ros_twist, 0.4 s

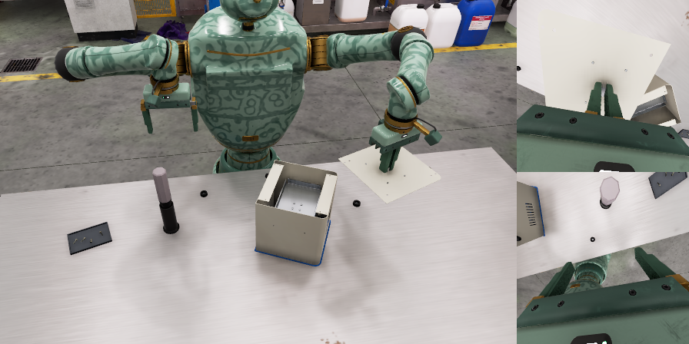R 416 -223 1049, -1 0 -100, 0 -100 0, 110. L 602 309 1034, -1 0 -100, 40 -91 0, 8. Base. Camera 1318 -65 1667, -75 6 -66, 8 100 0

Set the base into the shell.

right_twist: {linear: {x: 0.000, y: 0.000, z: 0.000}, angular: {x: 0.00, y: 0.00, z: 0.00}}
right_gripper: {position: 0.110}
left_twist: {linear: {x: 0.012, y: -0.148, z: -0.015}, angular: {x: -0.01, y: 0.01, z: -1.02}}
left_gripper: {position: 0.000}
cmd_vel: {linear: {x: 0.000, y: 0.000}, angular: {z: 0.000}}
